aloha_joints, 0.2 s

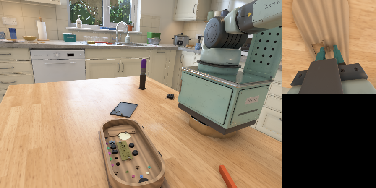R joints -71 67 0 75 -2 36 52, 198 520 30, 3 2 -100, 35 -94 0, 30. Camera 606 414 370, -47 -81 -35, -87 48 7
[-1.241, 1.173, -0.008, 1.315, -0.036, 0.626, 0.904, 0.32]

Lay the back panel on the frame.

[-1.243, 1.182, -0.008, 1.310, -0.036, 0.619, 0.906, 0.32]
